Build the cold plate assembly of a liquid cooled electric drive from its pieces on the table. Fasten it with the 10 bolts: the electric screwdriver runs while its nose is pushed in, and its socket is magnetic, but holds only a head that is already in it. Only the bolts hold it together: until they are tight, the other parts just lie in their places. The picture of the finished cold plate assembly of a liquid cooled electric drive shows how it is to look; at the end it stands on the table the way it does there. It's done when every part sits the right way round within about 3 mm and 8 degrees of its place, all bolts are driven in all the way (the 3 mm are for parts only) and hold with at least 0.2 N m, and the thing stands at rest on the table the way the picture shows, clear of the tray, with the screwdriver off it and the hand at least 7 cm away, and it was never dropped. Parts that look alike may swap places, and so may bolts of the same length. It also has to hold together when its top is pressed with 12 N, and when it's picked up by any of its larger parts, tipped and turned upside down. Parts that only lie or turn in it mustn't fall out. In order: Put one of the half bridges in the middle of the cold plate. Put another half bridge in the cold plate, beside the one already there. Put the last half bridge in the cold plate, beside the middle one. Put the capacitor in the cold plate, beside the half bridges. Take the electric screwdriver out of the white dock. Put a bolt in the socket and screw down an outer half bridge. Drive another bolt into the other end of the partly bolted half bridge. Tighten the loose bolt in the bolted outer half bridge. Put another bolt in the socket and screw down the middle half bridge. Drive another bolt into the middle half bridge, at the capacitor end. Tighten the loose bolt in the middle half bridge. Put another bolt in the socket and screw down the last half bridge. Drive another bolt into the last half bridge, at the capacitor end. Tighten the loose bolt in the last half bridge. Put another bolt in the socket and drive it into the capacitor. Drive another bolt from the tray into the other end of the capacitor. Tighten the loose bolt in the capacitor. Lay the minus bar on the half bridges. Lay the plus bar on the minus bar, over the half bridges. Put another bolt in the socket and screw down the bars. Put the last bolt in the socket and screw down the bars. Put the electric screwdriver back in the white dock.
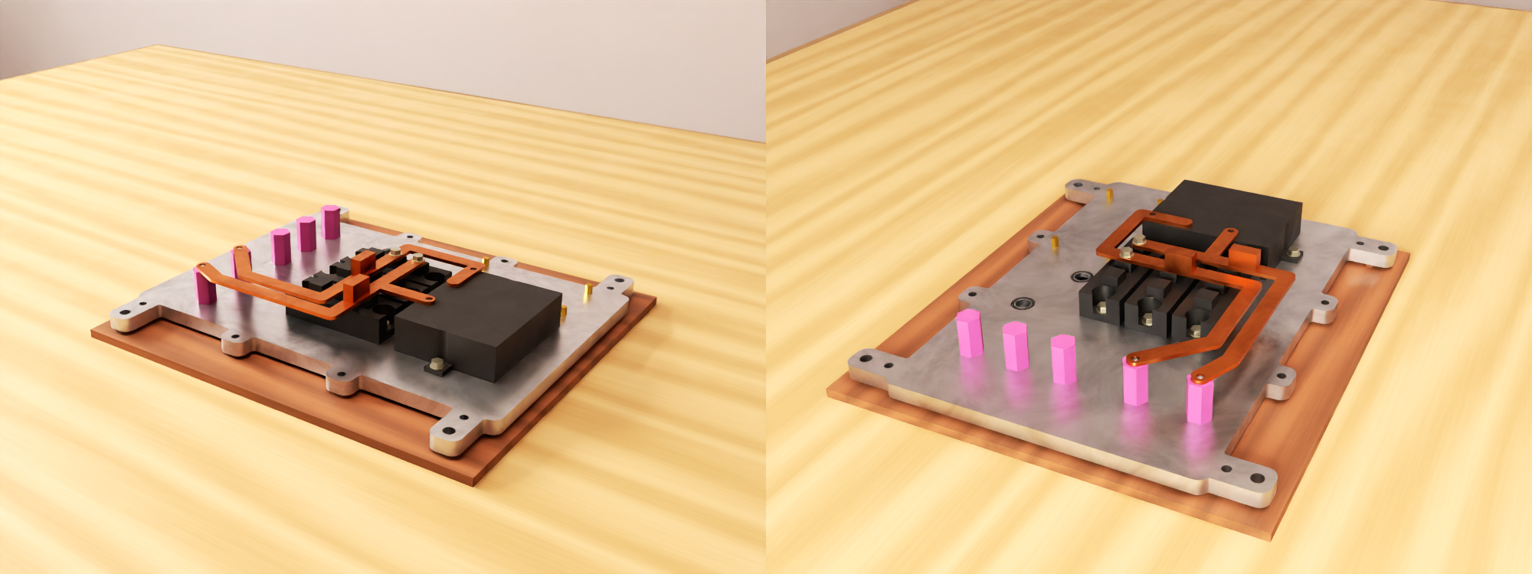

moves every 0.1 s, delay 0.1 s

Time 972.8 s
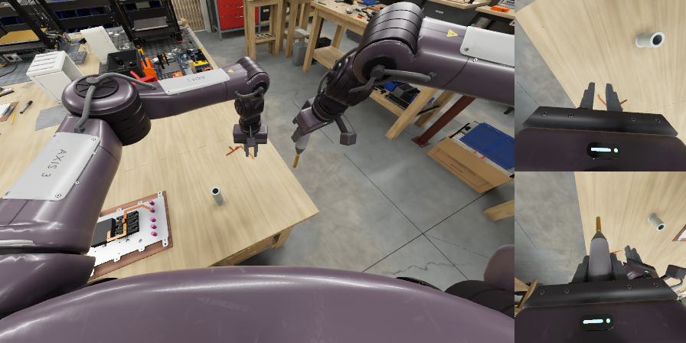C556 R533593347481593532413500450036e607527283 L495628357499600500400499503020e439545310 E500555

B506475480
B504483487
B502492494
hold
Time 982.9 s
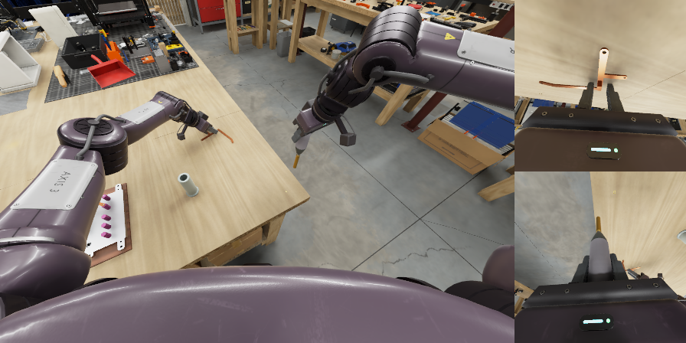C555 R534594347481593532413500450036e609528284 L449645411541581543428499570024e422562306 E500555

hold
hold
hold
hold
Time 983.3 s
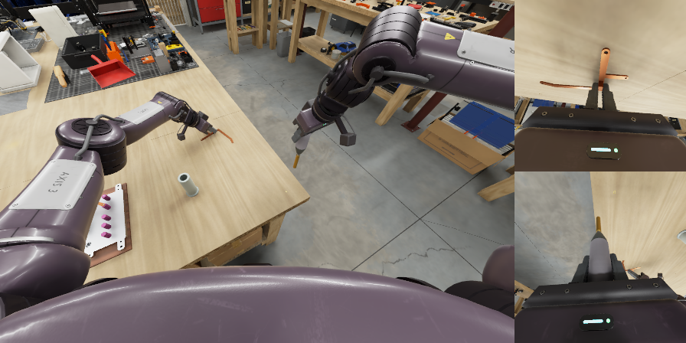C555 R534594347481593532413500450036e609528284 L449645411541581543428500570007e422562306 E500555

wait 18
L500496498
L500493498
L500484497
L500475497
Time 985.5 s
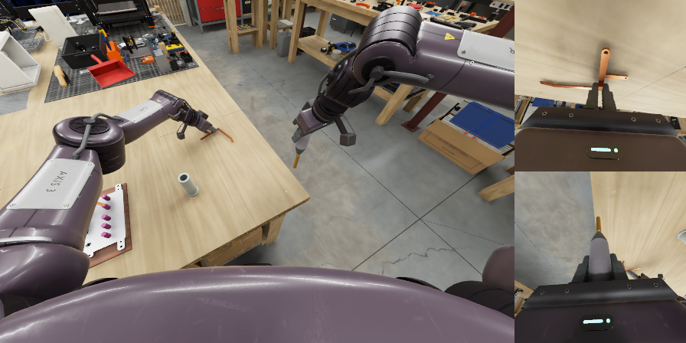C556 R534594347481593532413500450036e609528284 L449642411541581543428499570007e420560306 E500555

L500476497499500499500
L500484497
L501492498500500500500
L501497497
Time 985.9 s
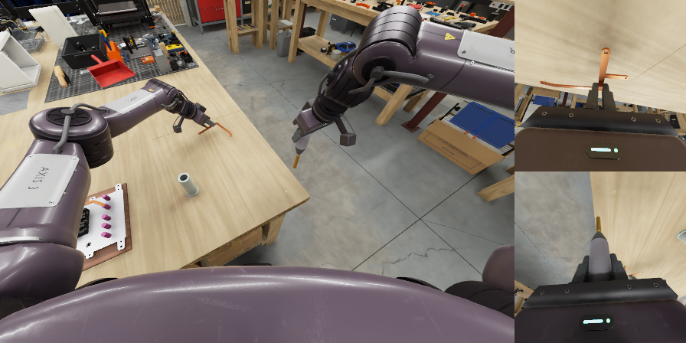C555 R534594347481593532413500450036e609528284 L449634411541581542428500569007e418556306 E500555

hold
hold
hold
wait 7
L500498498e506499502
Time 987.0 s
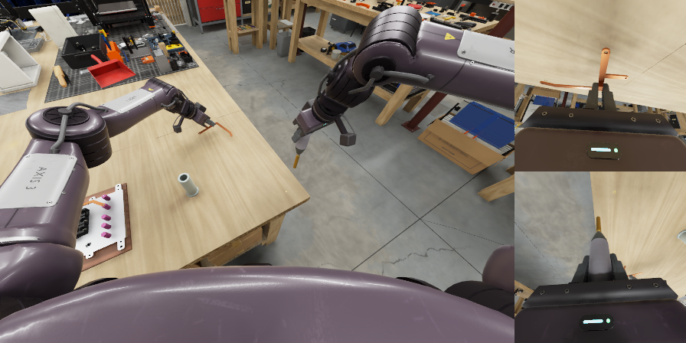C555 R534594347481593532413500450036e609528284 L449634411541581542428500569007e418556306 E500555

R500495498 L500494498
R500488498e498490502 L501488498e506491502
R500481498e498482502 L500483497e507486502
R500476498e498477502 L500476497e507481502
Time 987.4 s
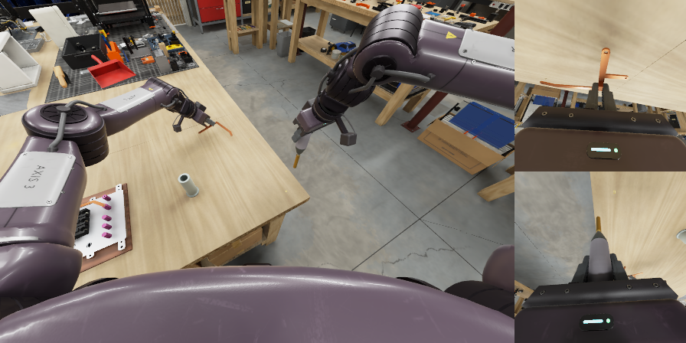C556 R534594347481593532413500450036e609527284 L449634411541581542428500570007e418553305 E500555

R500473498e498474502 L499473497e506478502
R500469499e498470503 L500469498e507473502
R500467499e499468503 L500467498e507471502
R500465499e499466504 L500465497e508470502
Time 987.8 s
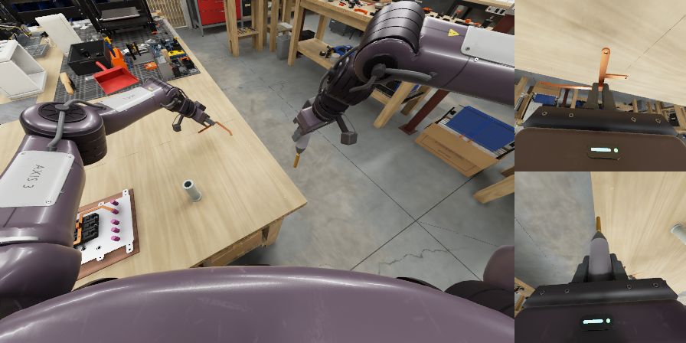C555 R534592347481593532413500450036e608524283 L449632411541581542428500570007e417551306 E500555

R500465498e500466505 L500466497e508471502
R500468498e501467507 L500468497e510473503
R500471499e502470508 L500472497e510476503
R500475499e502474509 L499477497e510481503
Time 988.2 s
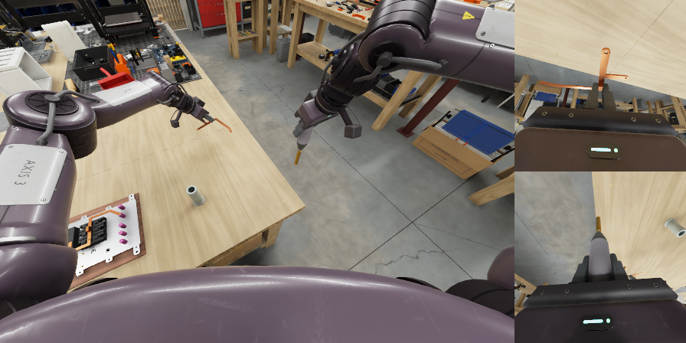C555 R534588347482593532413500450036e608521282 L449628411541581542428500570007e417547305 E500555

R500481499e503479510 L500481498e511487503
R500488498e503485509 L500487497e511493503
R501493498e502492508 Le510499503
hold
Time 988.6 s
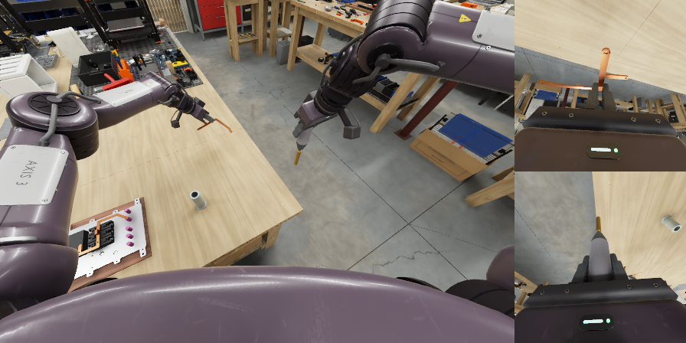C555 R534591347481593532413500450036e608525283 L449631411541581542428500570007e417551306 E500555

R500499498
hold
hold
hold
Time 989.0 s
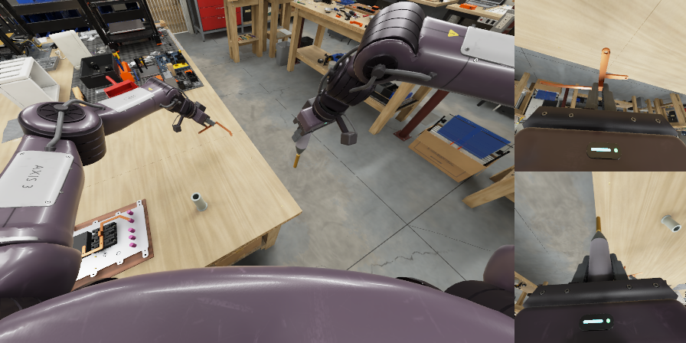C556 R534593347481593532413500450036e609527283 L449633410541581542428500569007e417553305 E500555

hold
L500498498 B498506504
B493517511
B488529519
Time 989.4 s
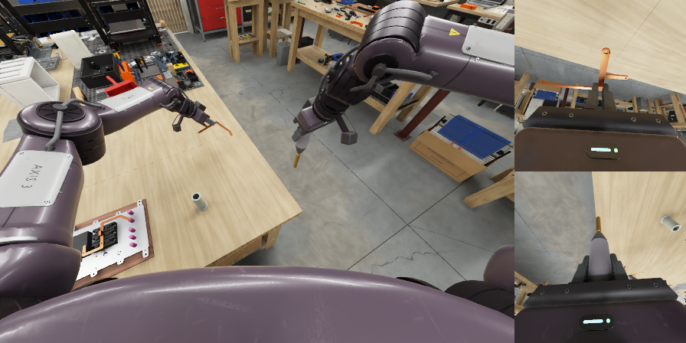C556 R533593346481593532413499450036e605527283 L449633410541581542428500569007e413553304 E500555

B483539526
B479548532
B477553535
B476555536
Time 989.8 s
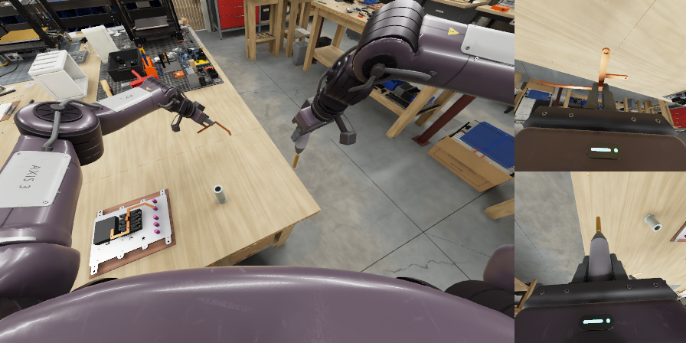C556 R533593346481593532413500450036e604527284 L448633410541581543428500569007e412553302 E500555

B476554536
B478550534
B481544530
B485535524
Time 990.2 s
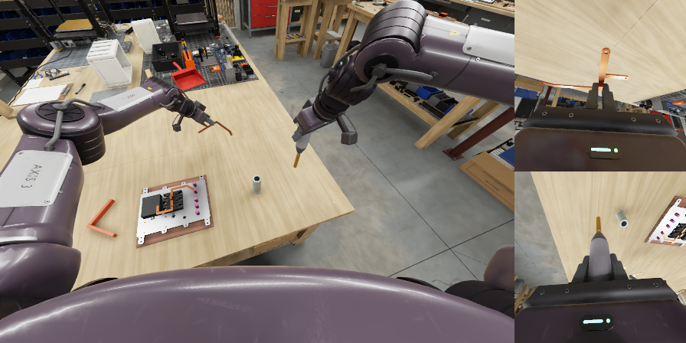C555 R534593347482593532413500450036e606527284 L450633411541581543428500569007e415553304 E500555

B490524517
B495512508
B498506504
B499511507
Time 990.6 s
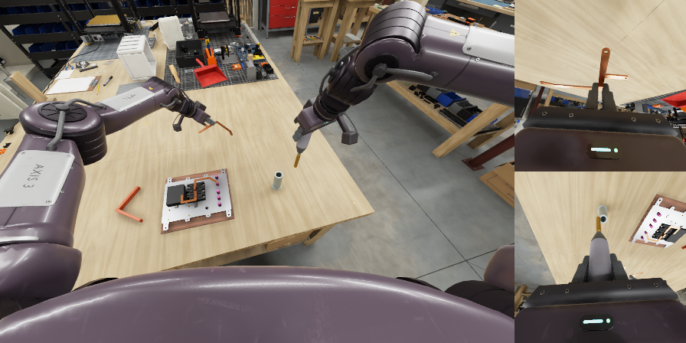C555 R535593347482593532413500450036e611527284 L451633411541580542428500570007e420554306 E500555

B497523513
B495535520
B493544526
B492551531
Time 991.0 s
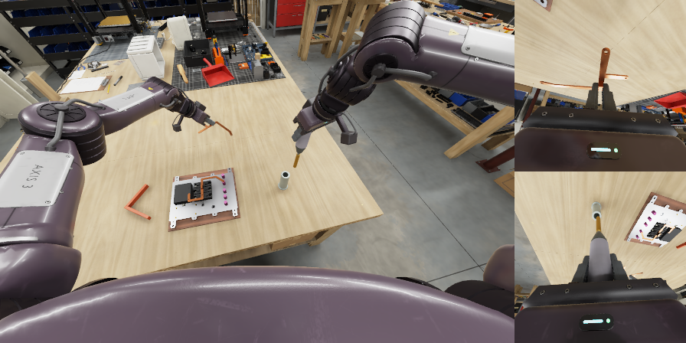C556 R532593346481593532413499450036e601527284 L447633410540581542428500569007e410553303 E500555

B491555532
B491556533
B492555532
B492551530
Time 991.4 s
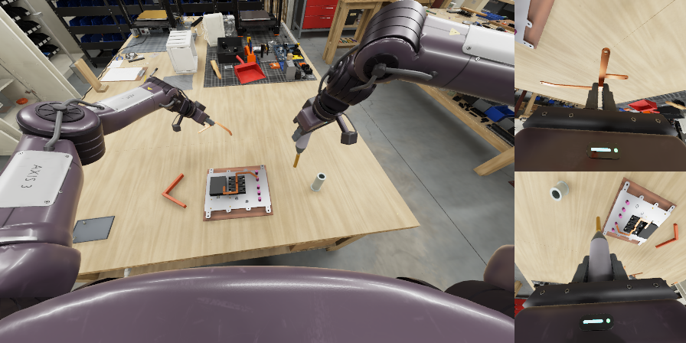C556 R534593346481593532413500450036e605527284 L450633410541581542428500570007e413553304 E500555

B493545527
B494537523
B496527517
B498516510
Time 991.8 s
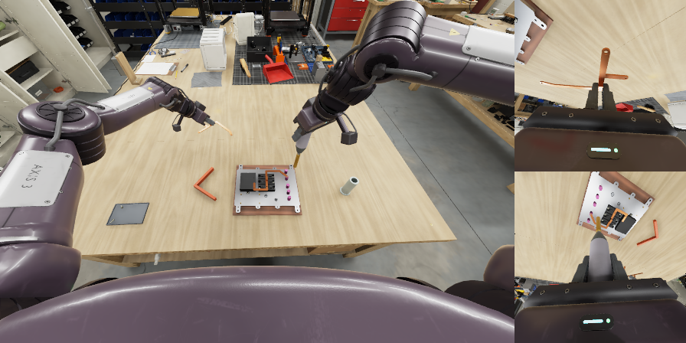C555 R534593347482593532413500450036e609527284 L450633411542580542428500569007e418553305 E500555

hold
hold
hold
hold
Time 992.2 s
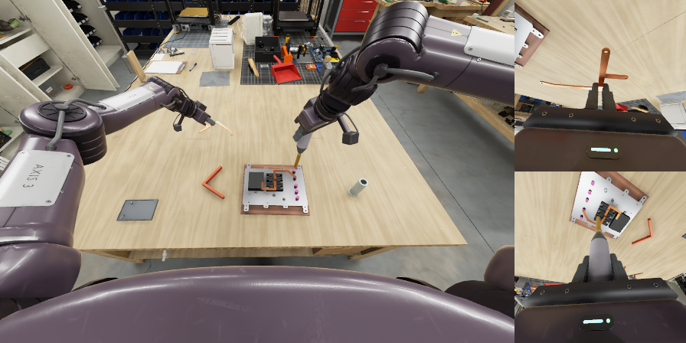C555 R534593347481593532413500450036e609527283 L450633411541581542428500570007e417553305 E500555

hold
hold
hold
hold
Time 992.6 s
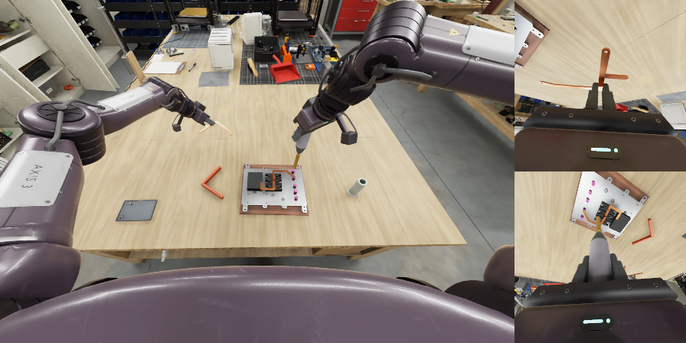C555 R534593347481593532413500450036e609527284 L449633411541581542428500569007e418553305 E500555

hold
hold
hold
hold
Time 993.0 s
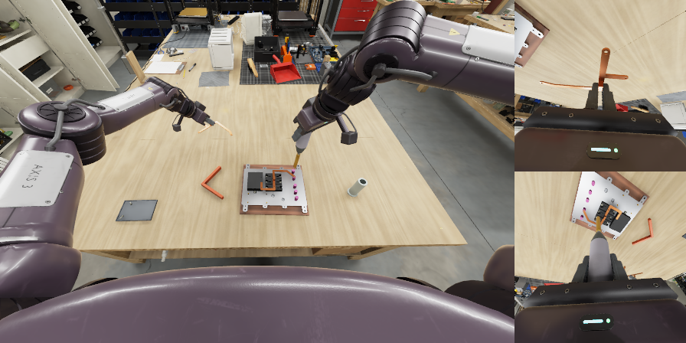C555 R534593347481593532413500450036e608527283 L449633411541581542428500569007e417553305 E500555

hold
hold
hold
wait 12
L501498497
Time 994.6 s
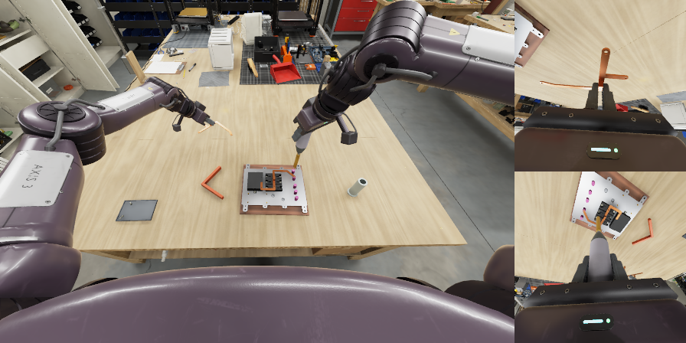C555 R534593347481593532413500450036e609527283 L449633411541581542428500569007e417553305 E500555

L503499495500499500500
L508502492500497500500
L518506486499494500500
L529510479499491501500
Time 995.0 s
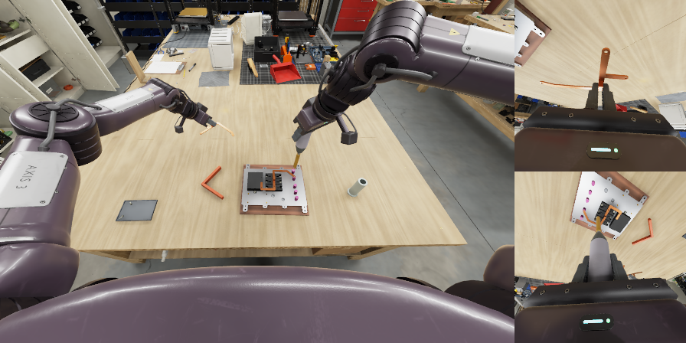C555 R534593347481593532413500450036e609527283 L454634408539581544425501566007e414553304 E500555

L534512476499489501500
L537513474499489501500
L539514474499488500500e507506503
L540515473499487500500
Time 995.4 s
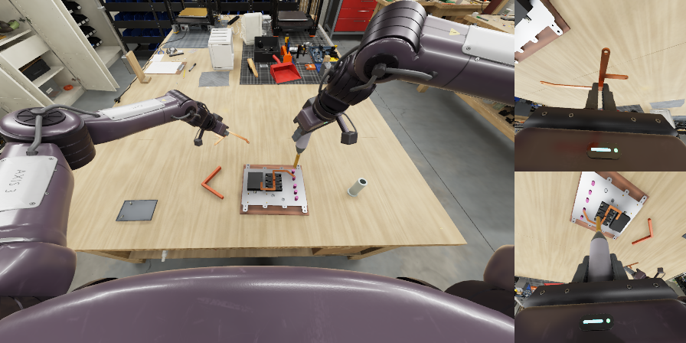C555 R534593347481593532413500450036e609527284 L470641397529582549414500551007e412555303 E500555

L542514472500487501500
L543514471500487501500
L542514471500487500500e526512509
L540514472500487500500
